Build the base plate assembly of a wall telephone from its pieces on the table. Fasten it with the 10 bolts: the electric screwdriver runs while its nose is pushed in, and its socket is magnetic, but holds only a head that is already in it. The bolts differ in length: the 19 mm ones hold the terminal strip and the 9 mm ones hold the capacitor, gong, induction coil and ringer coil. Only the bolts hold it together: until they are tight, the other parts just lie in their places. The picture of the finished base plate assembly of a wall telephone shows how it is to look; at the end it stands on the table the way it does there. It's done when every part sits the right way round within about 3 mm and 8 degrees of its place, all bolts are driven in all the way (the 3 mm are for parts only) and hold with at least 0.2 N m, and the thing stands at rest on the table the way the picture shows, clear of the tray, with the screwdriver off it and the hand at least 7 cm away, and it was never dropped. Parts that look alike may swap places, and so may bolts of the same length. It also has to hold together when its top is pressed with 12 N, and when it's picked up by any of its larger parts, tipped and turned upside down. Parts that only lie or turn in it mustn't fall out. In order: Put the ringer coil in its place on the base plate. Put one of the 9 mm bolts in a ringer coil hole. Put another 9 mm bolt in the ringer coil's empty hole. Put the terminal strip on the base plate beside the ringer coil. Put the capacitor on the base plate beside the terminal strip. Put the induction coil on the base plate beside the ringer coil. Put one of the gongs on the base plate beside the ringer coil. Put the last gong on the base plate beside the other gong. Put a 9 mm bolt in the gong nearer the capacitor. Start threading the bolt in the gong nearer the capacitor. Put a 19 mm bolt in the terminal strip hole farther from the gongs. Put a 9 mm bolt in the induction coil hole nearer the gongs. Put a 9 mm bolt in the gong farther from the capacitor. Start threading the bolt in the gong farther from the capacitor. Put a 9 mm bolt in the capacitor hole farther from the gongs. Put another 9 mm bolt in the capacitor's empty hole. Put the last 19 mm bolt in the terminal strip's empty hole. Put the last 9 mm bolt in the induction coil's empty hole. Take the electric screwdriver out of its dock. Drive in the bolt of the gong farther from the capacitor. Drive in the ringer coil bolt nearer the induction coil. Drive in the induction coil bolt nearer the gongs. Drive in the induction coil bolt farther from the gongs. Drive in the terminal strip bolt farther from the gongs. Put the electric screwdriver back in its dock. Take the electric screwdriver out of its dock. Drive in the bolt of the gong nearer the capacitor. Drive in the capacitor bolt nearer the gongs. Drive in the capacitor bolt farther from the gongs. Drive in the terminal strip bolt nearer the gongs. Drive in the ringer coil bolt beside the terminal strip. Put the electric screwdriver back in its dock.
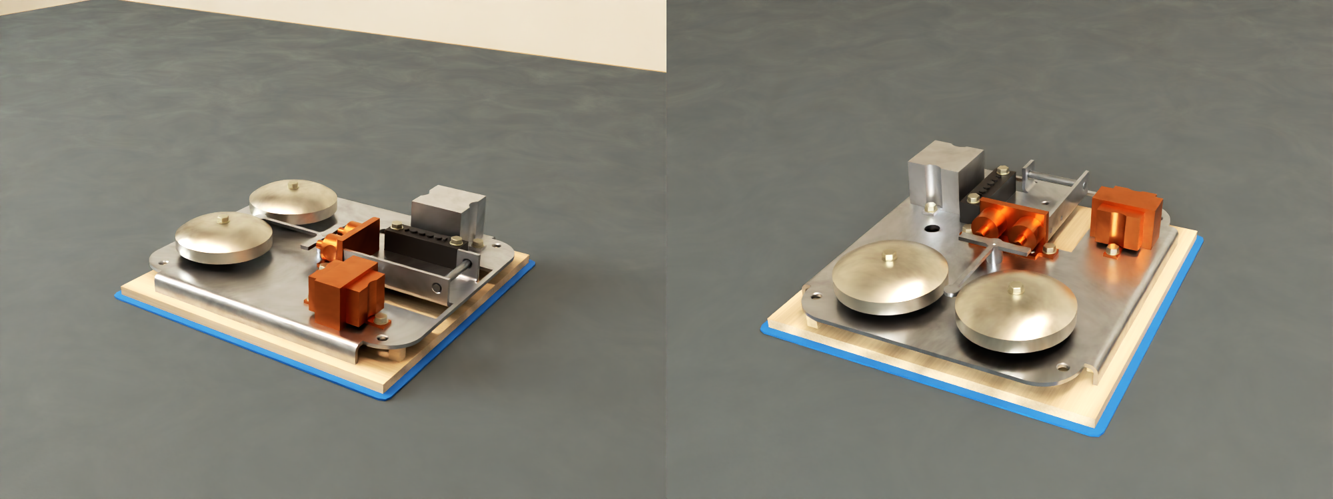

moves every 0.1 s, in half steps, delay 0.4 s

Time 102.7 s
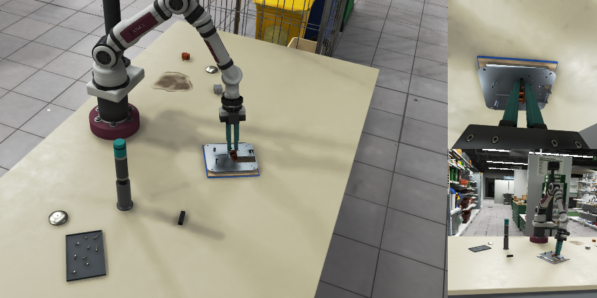C540 R526762561507597477599496513011

R467444471497480519505
R459468457498476525500
R455488448500474529500
R449498439502474530497
R445502435502474530500
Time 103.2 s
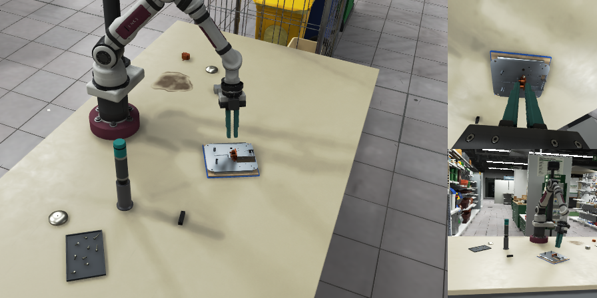C540 R524747561505597478598498517011

R443504431500476530500
R442506427502476530500
R438510429505476531500
R433512433507476530500
R431510434507476530500
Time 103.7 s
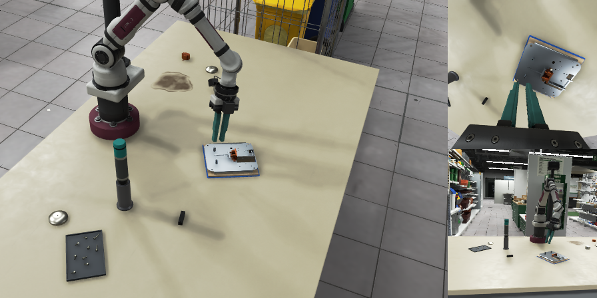C540 R511743546487597478589521541013

R431508432509476529500
R432510425510476528500
R432508421510476528500
R433506418509474529500
R435502417508472527500
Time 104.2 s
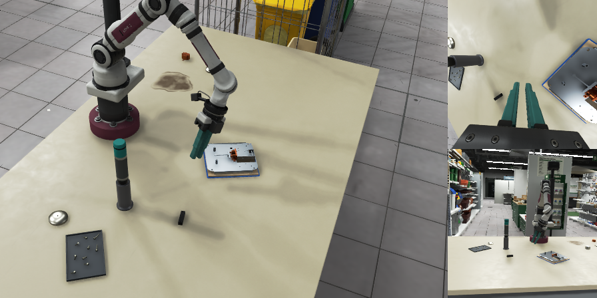C540 R494745527467592479569539561013

R438496420510472526500
R439492422510472526500
R438492418507472525500
R437490416507472525500
R439490416508472527500
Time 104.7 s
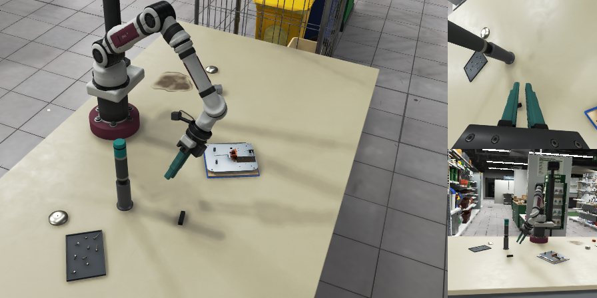C540 R477747508451585479545545577013

R439488418508472527500
R437490421508474527500
R434492424507474530500
R434492431509476529500
R435492437509476529500
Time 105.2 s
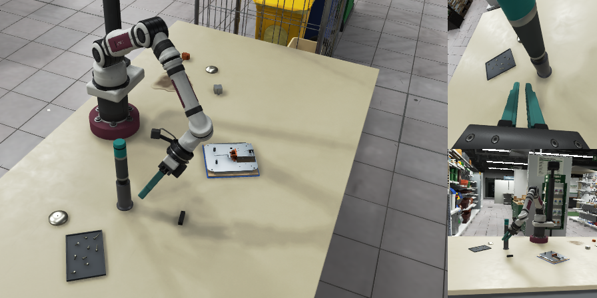C540 R459745484438573472510543590013

R435492448511478530500
R436494460512478532500
R441500471511478530500
R445510480513478529500
R451522493517476528500
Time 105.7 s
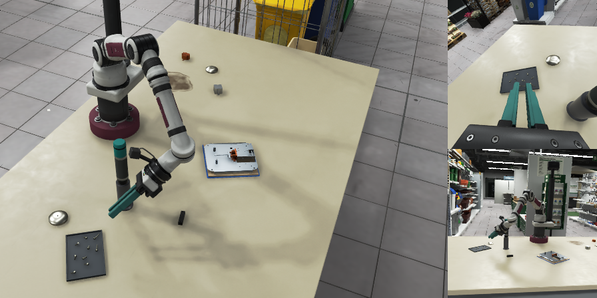C540 R441742465428559463479532592013

R458536503515476524500
R468550507513482518500
R479562507510486513500
R487562506505492507500
R495554502
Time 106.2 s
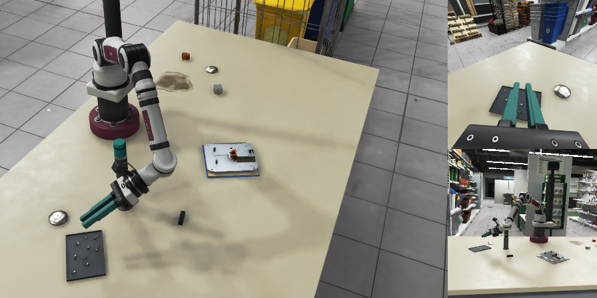C540 R426744458423544454454511588013

R500540500
R500526500
R500512500
hold
hold
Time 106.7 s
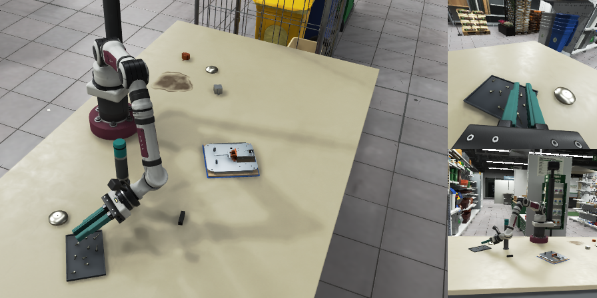C540 R420759459423539449444499583013

hold
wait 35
R500504500
R498508501
R498510501
R500508500
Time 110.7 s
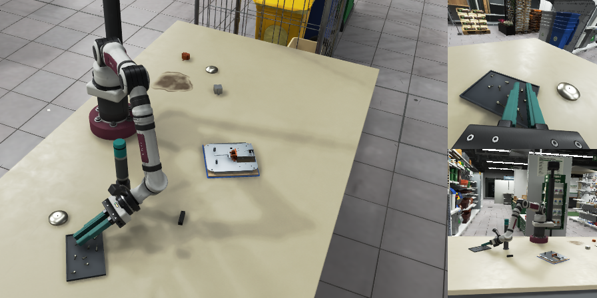C540 R420763459424540449444500583013

R502506499
R503504501
hold
hold
R500502500502500499487
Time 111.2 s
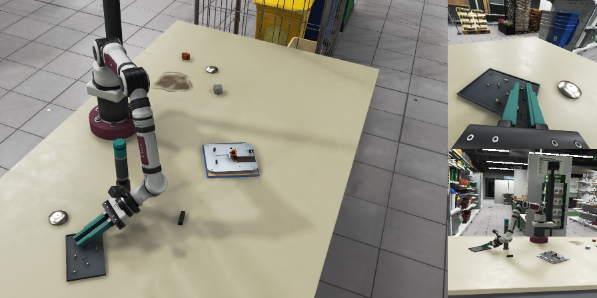C540 R420765460424540449444499583013

hold
R500502500500500500500
hold
R498502501
hold
hold
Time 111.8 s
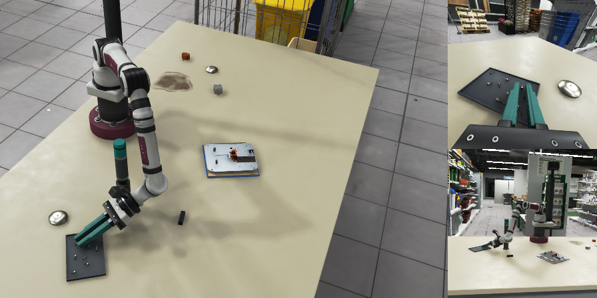C540 R421765460424540449444499583009

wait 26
R500500500
R500488500
R500472500
R500454500
R503440497502500499500
R524434494508496499500
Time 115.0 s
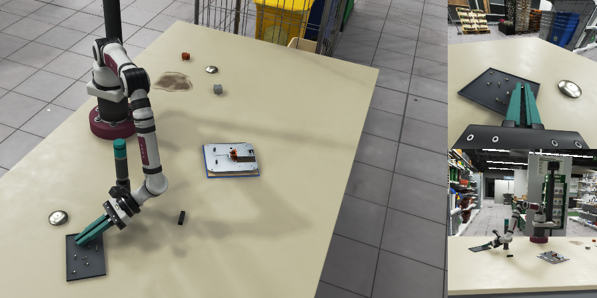C540 R421765460424540449444499583006

R549436492518490496500
R568452496523484492500
R579468505526482490500
R581482521528482490500
R582492536530482489500
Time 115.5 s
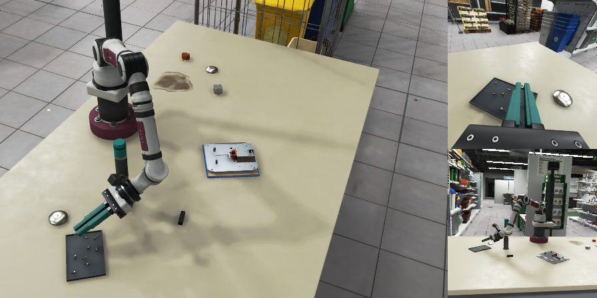C540 R423752459425542449443498582006

R585498550529482487500
R587504558529482487500
R584508561530484489500
R581510565530484489500
R579506570529484487500
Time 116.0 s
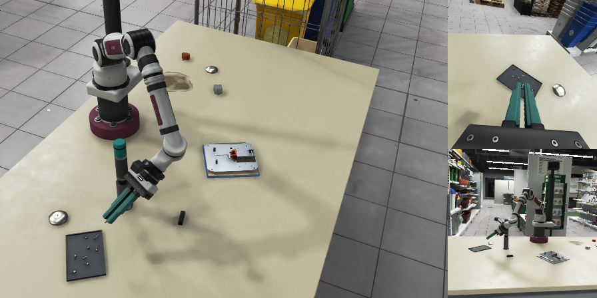C540 R444743463438560450429484569006

R577502575529484487500
R575502576527484488500
R573502577527484488500
R573500577527484486500
R575496576527486486500
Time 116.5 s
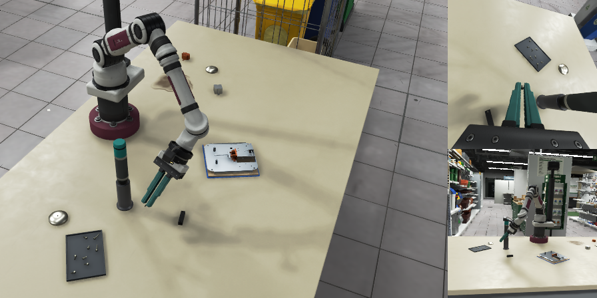C540 R467744480453578459417476551006

R573494577528486485500
R572494578528486485500
R573492577527484486500
R573490577527484486500
R572490579528484485500
